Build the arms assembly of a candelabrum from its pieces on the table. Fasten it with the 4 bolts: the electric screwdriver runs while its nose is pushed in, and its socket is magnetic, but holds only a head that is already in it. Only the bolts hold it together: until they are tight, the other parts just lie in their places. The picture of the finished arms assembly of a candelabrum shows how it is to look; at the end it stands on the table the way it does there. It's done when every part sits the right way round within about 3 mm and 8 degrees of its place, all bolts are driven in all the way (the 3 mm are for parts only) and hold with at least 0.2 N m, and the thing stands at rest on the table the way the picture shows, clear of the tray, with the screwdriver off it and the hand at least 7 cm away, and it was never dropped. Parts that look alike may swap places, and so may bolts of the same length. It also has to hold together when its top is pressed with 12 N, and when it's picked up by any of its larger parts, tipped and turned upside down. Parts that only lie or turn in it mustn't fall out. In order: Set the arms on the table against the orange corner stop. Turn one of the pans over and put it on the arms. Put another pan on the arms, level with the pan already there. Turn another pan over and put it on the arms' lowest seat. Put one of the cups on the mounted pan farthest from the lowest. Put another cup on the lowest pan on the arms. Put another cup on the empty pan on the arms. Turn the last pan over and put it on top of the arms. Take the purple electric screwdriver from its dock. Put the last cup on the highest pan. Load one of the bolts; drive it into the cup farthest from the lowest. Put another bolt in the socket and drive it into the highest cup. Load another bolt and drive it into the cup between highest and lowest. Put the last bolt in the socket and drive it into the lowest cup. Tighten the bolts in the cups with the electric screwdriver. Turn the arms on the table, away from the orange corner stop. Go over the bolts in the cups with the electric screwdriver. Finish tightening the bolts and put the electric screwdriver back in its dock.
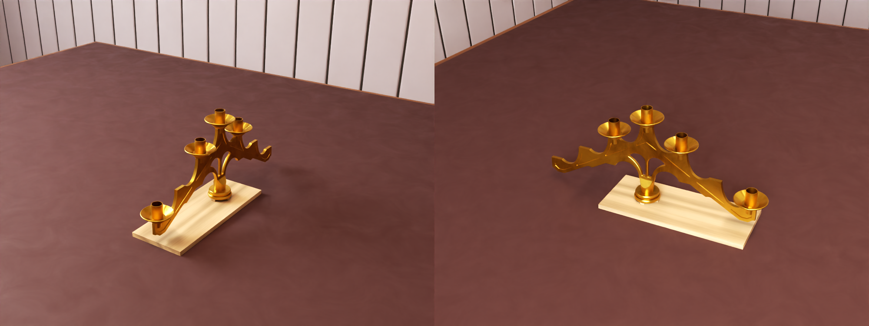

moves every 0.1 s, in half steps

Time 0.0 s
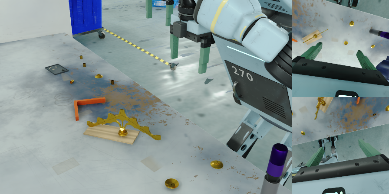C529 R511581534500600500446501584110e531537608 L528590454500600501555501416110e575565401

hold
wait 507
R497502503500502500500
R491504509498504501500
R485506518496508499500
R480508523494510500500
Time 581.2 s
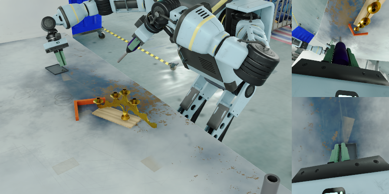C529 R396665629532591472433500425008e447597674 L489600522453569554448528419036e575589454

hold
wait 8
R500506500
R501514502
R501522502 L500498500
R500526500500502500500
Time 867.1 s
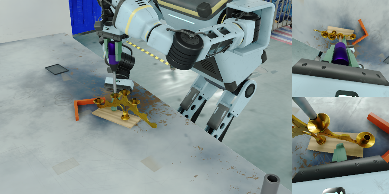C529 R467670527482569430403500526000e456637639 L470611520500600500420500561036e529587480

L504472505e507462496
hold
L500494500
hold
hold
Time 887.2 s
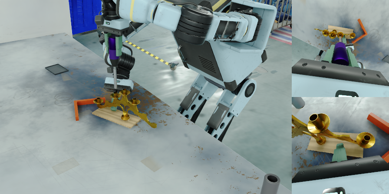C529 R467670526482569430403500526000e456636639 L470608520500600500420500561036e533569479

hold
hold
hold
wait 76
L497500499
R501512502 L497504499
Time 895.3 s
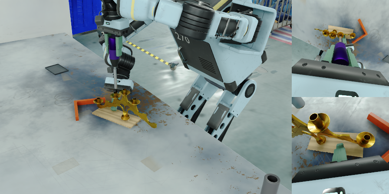C529 R467670527482569430403500526000e456637639 L470608520500600500420500560036e534566479

R501508502 L497510497
R501502502 L497516497
R501496502 L497516497
R500492500 L499510498
L500504500
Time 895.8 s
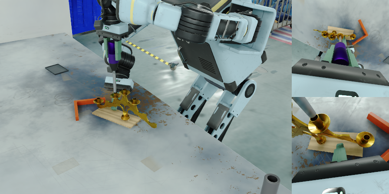C529 R467670527482571432403501526000e455636639 L469612520501600500420500560036e534568478

hold
hold
hold
hold
Re525530504 Le492538496
hold
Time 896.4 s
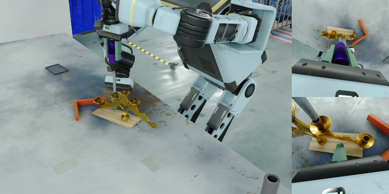C529 R468669527482571431403500526000e457639639 L469612520500600500420500561036e533571478

hold
hold
L503500501
hold
L502502499
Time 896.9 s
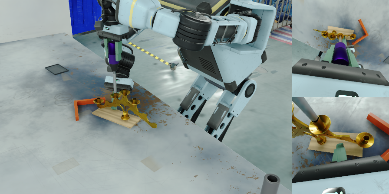C529 R467669527482571432403500526000e458640639 L470612520500600500420500560036e533573478

L500500500
L499500503
hold
L500500500
hold
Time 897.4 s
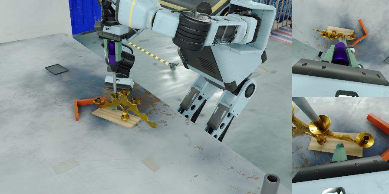C529 R467669527482571432403500526000e458640639 L470613520501600500420500560036e533573478

hold
L500502500
hold
hold
L502504499
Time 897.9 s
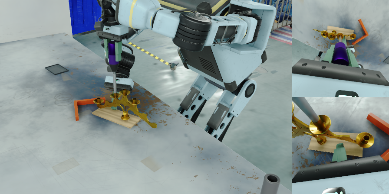C529 R468669527482571432403500526000e458640639 L470613520500600500420500560036e533573478

L500504500
hold
hold
L499504498
L500506500
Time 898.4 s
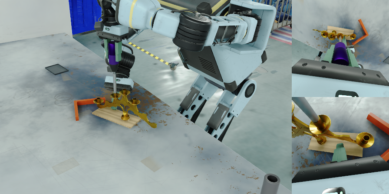C529 R468669527482571432403500526000e458640639 L470613520500600500420500560036e533574478

hold
L500506500
hold
hold
hold
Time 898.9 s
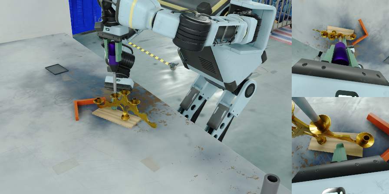C529 R468669527482571432403500526000e458640639 L470613520500600500420500560036e533574478

hold
hold
hold
hold
hold
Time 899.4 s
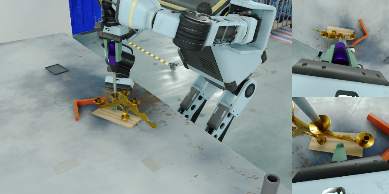C529 R468669527482571432403500526000e458640639 L470613520500600500420500560036e533574478

L499502498
L501500497
hold
L502502499
hold
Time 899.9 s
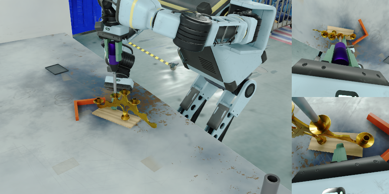C529 R468669527482571432403500526000e458640639 L470613520500600500420500560036e533574478

L499504498
hold
hold
L501500502
hold
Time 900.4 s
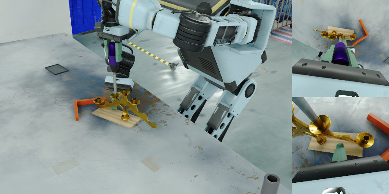C529 R468669527482571432403500526000e458640639 L470613520500600500420500560036e533574478

hold
L500502500
hold
hold
L500504500
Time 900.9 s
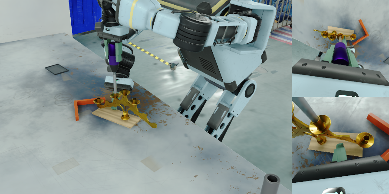C529 R468669527482571432403500526000e458640639 L470613520500600500420500560036e533574478

hold
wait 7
L500500500
L498496501
hold
hold
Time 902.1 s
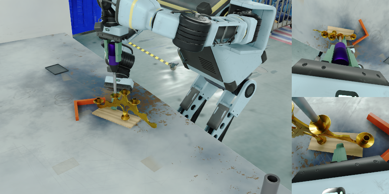C529 R467669527482571432403501526000e458640639 L470613520501600500420501560036e533574478

hold
hold
L500498500
hold
hold
L500500500
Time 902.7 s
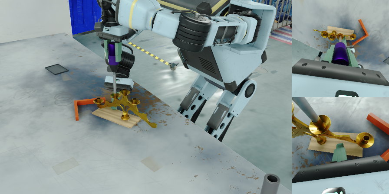C529 R467669527482571432403500526000e458640639 L470613520500600500420500560036e533574478

hold
hold
hold
L503502501
hold
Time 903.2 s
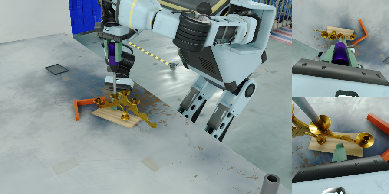C529 R467669527482571432403500526000e458640639 L470613520500600500420500560036e533574478

L500504500
hold
hold
hold
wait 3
L500500500
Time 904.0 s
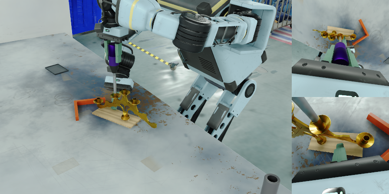C529 R467669527482571432403500526000e458640639 L470614520501600500420500560036e533574478

L500504500
L500508500
L500510500
L500508500
L500504500
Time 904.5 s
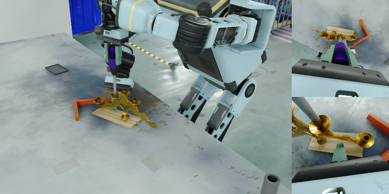C529 R467669527482571432403500526000e458640639 L470616520501600500420501560036e533576478

L500504500
hold
R500500500
hold
hold
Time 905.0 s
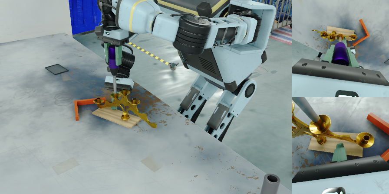C529 R468669527482571432403500526000e458640639 L470617520501600500420501560036e533576477

hold
L500502500
L500504500
L500512500
L500516500
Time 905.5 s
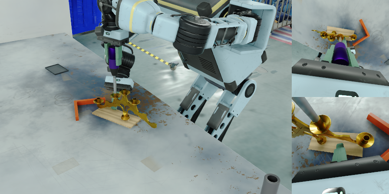C529 R468669527482571432403500526000e458640639 L470617520500600500420500560036e533576477

L500506500
L500496500
hold
hold
L500502500
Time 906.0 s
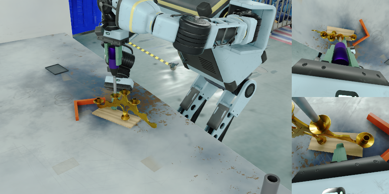C529 R468669527482571432403500526000e458640639 L470617520500600500420500560036e533576477

hold
hold
hold
hold
L499508498
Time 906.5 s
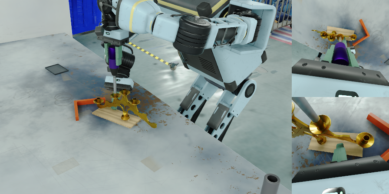C529 R468669527482571432403500526000e458640639 L470617520500600500420500560036e533576477

L499516498
L500516500
L500510500500500500500
L500504500
L500496500
